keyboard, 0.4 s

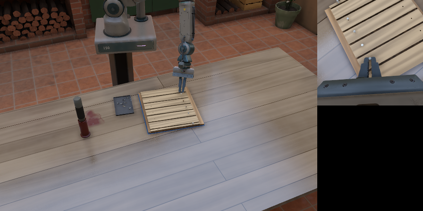R 121 1047 1306, -10 88 -47, -98 0 22, 6. Base. Camera 1097, 0 66 75, 100 0 0

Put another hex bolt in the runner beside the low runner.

> d3 f4 k1 x3
